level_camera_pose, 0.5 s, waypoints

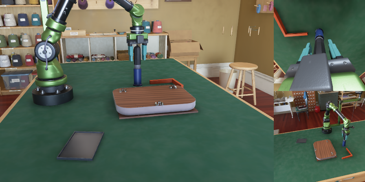R 0 233 1224, 0 100 0, -93 0 -36, 58. Camera 375, 0 32 95, 100 1 0
R500558556500600500407500464058

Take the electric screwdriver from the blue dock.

R500560556500600500407500464058
